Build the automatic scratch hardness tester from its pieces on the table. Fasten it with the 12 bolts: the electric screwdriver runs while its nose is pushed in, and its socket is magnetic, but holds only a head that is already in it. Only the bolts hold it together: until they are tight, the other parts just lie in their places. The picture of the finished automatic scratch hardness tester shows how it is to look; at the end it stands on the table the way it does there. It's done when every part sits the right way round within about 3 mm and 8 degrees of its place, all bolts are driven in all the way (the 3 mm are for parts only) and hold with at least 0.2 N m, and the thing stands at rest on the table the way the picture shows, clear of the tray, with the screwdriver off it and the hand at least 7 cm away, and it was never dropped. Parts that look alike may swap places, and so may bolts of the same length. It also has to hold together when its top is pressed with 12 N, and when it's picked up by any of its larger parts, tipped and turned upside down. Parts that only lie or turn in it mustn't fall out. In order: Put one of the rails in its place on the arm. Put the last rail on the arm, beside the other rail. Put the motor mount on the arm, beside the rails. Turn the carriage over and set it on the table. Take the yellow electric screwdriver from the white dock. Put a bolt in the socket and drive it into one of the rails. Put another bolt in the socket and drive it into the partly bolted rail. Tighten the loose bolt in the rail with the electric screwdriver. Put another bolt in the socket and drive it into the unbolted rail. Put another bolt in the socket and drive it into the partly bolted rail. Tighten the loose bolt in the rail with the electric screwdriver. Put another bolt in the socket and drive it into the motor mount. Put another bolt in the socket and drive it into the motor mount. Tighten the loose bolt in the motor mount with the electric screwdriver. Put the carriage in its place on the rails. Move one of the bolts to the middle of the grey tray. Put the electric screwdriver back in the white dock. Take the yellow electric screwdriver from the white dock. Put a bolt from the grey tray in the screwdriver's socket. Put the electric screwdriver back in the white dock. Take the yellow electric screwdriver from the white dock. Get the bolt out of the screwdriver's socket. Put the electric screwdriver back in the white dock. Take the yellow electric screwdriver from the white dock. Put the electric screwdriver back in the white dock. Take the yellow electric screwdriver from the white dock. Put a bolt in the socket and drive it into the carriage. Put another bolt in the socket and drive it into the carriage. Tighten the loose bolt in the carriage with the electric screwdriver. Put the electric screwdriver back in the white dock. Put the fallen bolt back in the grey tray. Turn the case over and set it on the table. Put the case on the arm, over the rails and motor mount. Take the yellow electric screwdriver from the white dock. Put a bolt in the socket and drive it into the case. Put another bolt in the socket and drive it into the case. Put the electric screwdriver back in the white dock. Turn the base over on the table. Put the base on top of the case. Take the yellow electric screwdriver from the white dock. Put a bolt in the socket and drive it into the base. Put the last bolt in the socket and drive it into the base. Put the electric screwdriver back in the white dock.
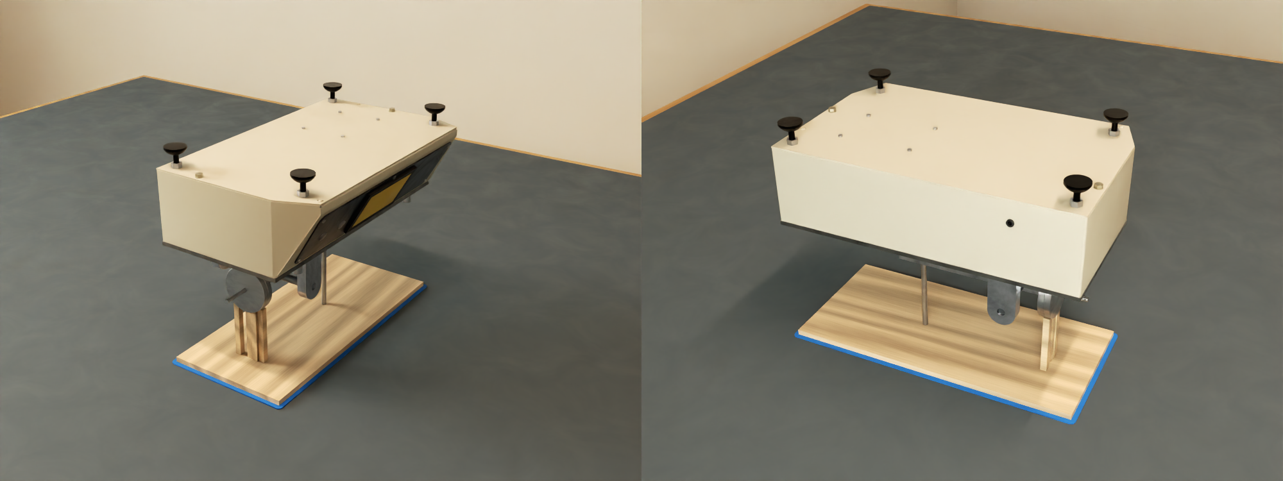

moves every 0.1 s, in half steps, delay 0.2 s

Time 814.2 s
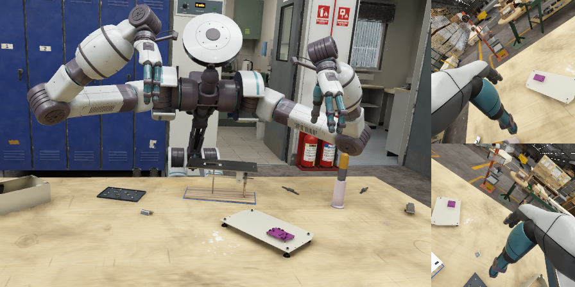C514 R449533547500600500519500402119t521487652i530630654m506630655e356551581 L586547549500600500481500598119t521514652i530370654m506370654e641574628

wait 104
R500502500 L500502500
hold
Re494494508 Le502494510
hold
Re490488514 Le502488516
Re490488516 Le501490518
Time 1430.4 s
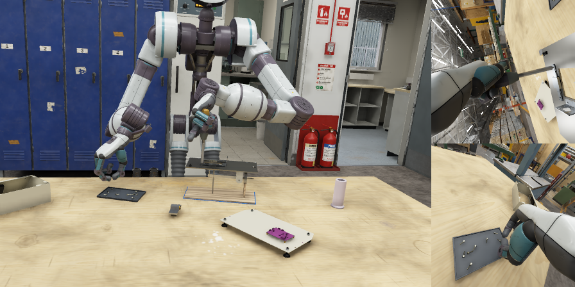C514 R410616577507599490422499438000t524546633i527571636m508554593e387596704 L503562569563541434571505570000t585382598i531459587m508456569e590558668

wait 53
L500502500500500500500
hold
L500508500498500498500
L498512500
hold
L500508500
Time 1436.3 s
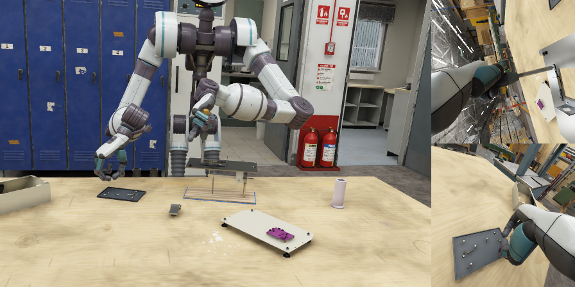C514 R410616577507599490422499438000t524546633i527571636m508554593e387596704 L503562569563541434571505570000t585382598i531459587m508456569e590558668

L500506498
L501506496
L502506498
L502506502
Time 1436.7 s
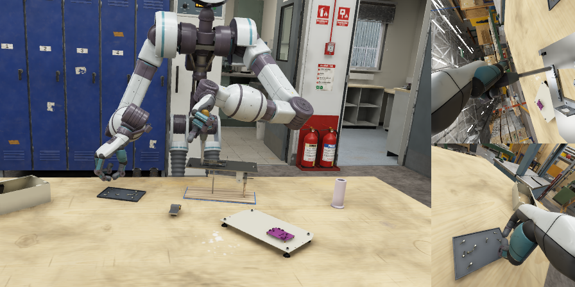C514 R410616578507599490422499437000t524546633i527571636m508554593e387596704 L503563569563541434571505570000t585382598i531459587m507456569e590559668

L500506500
L499506496
L500506498
L502506500
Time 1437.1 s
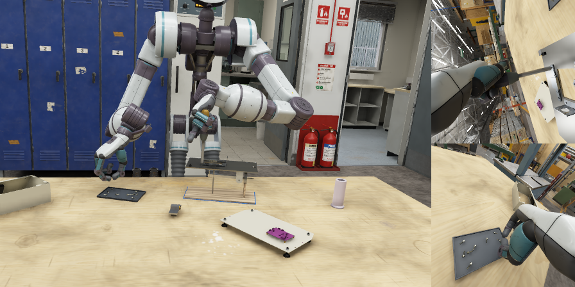C514 R410616578507599490422499438000t524546633i527571636m508554593e387596704 L503563569563541434571505570000t585382598i531459587m507456569e590559668

hold
L498506500
L500506500
L502506498
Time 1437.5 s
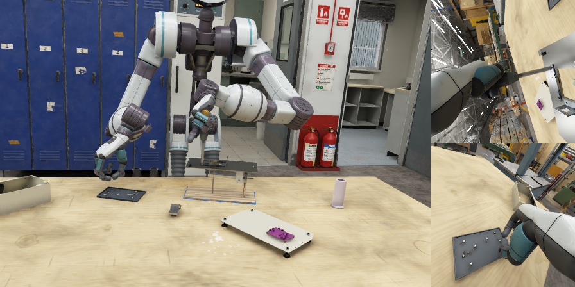C514 R410616578507599490422499438000t524546633i527571636m508554593e387596704 L503563569563541434571505570000t585382598i531459587m507456569e590559668

hold
L500506500
hold
hold
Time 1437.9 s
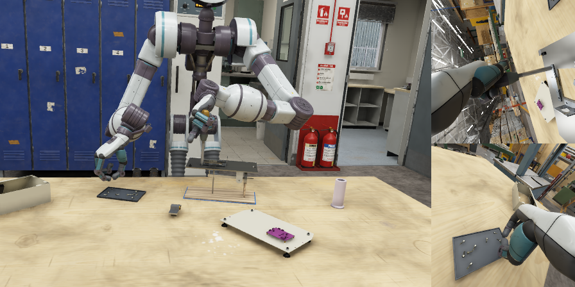C514 R410616578507599490422499438000t524546633i527571636m508554593e387596704 L503563569563541434571505570000t585382598i531459587m507456569e590559668

L502506500
hold
hold
hold
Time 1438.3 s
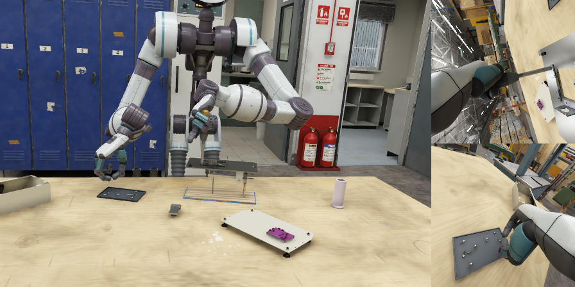C514 R410616577507599490422499438000t524546633i527571636m508554593e387596704 L503563569563541434571505570000t585382598i531459587m507456569e590559668

L500502500
L500498500
L500498500500500500500
L500498500
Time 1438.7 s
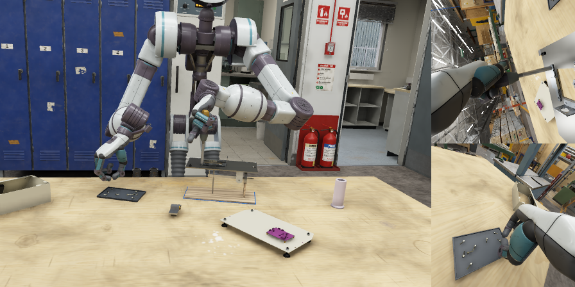C514 R410616577507599490422499438000t524546633i527571636m508554593e387596704 L503563569563541434571505570000t585382598i531459587m507456569e590559668

hold
hold
hold
hold
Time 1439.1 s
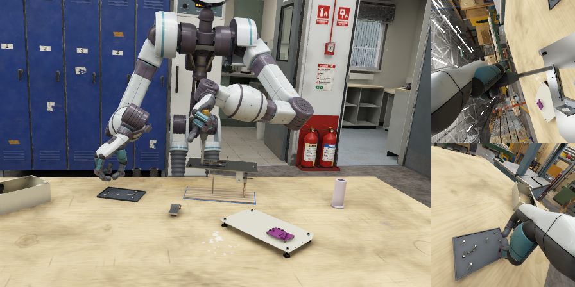C514 R410616577507599490422499438000t524546633i527571636m508554593e387596704 L503563569563541434571505570000t585382598i531459587m508456569e590559668

hold
hold
hold
hold
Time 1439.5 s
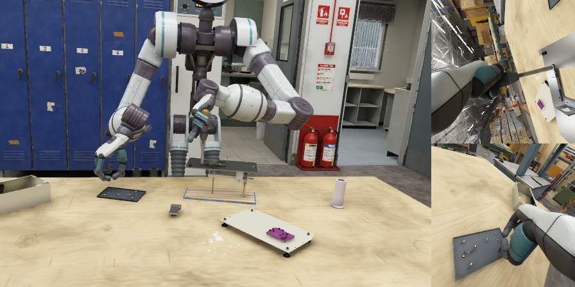C514 R410616577507599490422499438000t524546633i527571636m508554593e387596704 L503563569563540434571505570000t585382598i531459587m508456569e590559668

hold
hold
hold
hold
hold
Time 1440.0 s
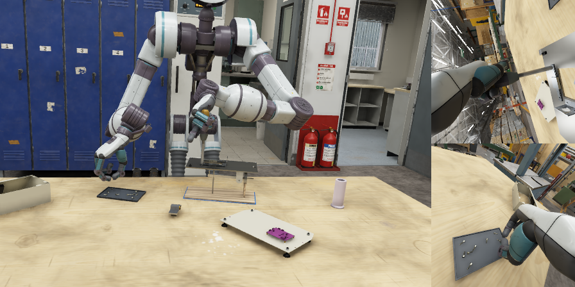C514 R410616577507599490422499438000t524546633i527571636m508554593e387596704 L503563569563540434571505570000t585382598i531459587m508456569e590559668

hold
hold
hold
hold
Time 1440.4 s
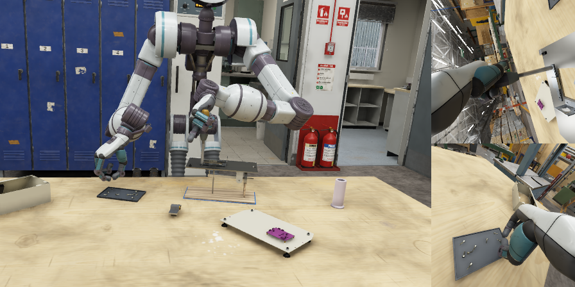C514 R410616577507599490422499438000t524546633i527571636m508554593e387596704 L503563569563540434571505570000t585382598i531459587m508456569e590559668

hold
hold
hold
hold
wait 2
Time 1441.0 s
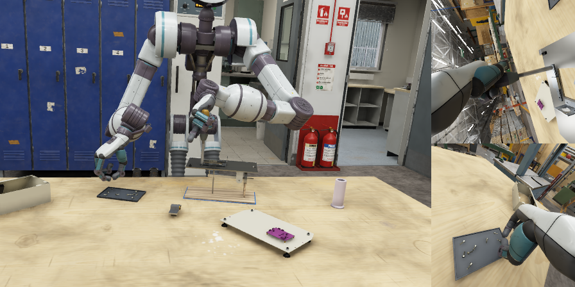C514 R410616577507599490422499438000t524546633i527571636m508554593e387596704 L503563569563540434571505570000t585382598i531459587m508456569e590559668

hold
hold
hold
hold
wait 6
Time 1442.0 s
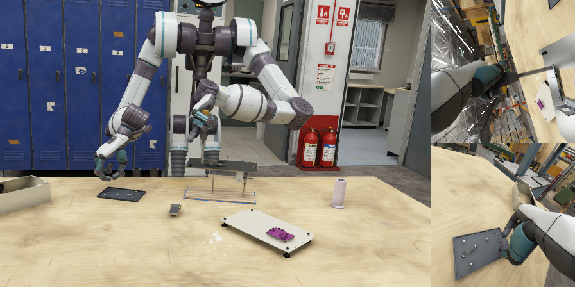C514 R410616577507599490422499438000t524546633i527571636m508554593e387596704 L503563569563541434571505570000t585382598i531459587m508456569e590559668

hold
hold
hold
hold
hold
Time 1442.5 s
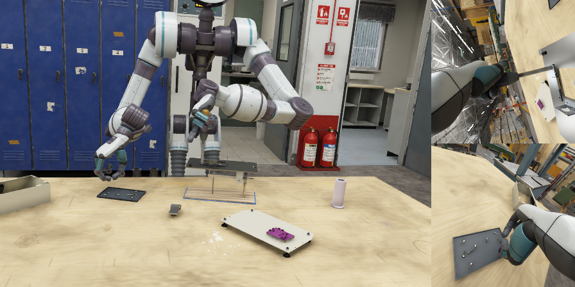C514 R410616577507599490422499438000t524546633i527571636m508554593e387596704 L503563569563541434571505570000t585382598i531459587m508456569e590559668

hold
hold
hold
hold
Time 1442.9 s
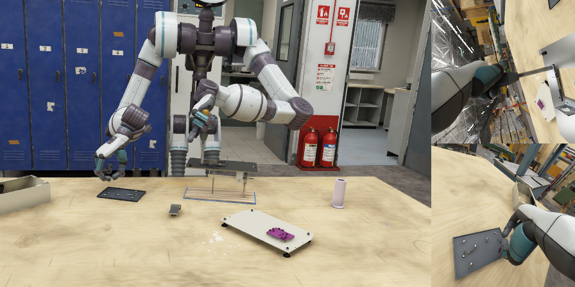C514 R410616577507599490422499438000t524546633i527571636m508554593e387596704 L503563569563541434571505570000t585382598i531459587m508456569e590559668

hold
hold
hold
hold
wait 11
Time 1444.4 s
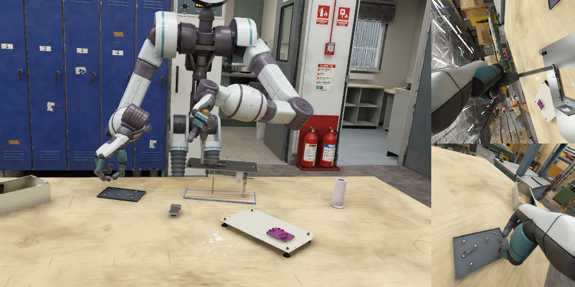C514 R410616577507599490422499438000t524546633i527571636m508554593e387596704 L503563569563541434571505570000t585382598i531459587m508456569e590559668

hold
hold
hold
hold
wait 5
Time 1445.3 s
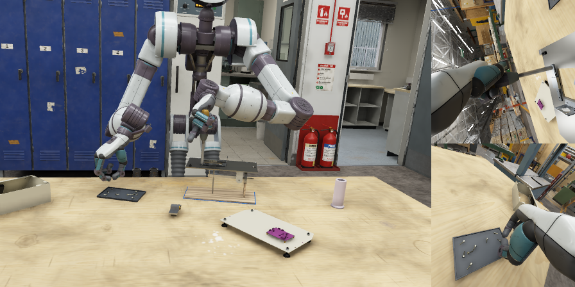C514 R410616577507599490422499438000t524546633i527571636m508554593e387596704 L503563569563541434571505570000t585382598i531459587m508456569e590559668

hold
hold
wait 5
R500500500500498500500 L502498500
R502500498500490500500e482492500 L502494500
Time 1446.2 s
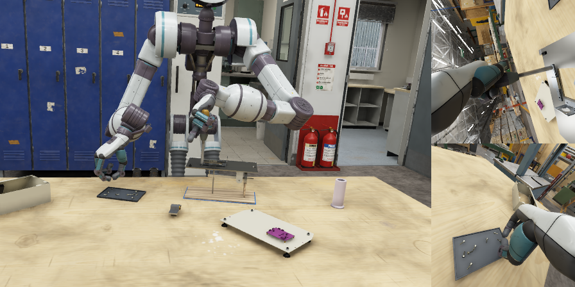C514 R410616577507599490422499438000t524546633i527571636m508554593e387596704 L503563569563541434571505570000t585382598i531459587m508456569e590559668

R505502497500478500500 L500486500
R505504493500462500500 L496468497e499482484
R508506491500448498500 L487456491
R508508491500440498500 L471444480
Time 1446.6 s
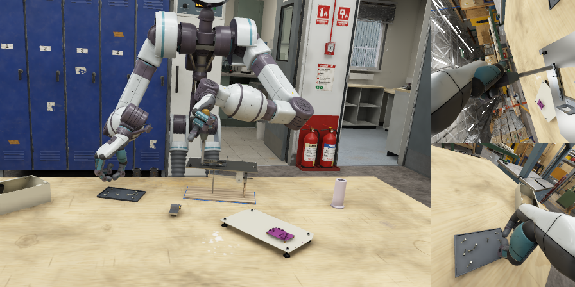C514 R411616577508599491427499432000t524546633i527571636m508554593e384594704 L503562569563540434571505570000t585382598i531459587m508456569e590558668

R508510491500436498500 L455442471
R508508489500434498500 L443440458
R506508489500434498500e415440488 L436446451e434468440
R508508489499434496500 L433450448
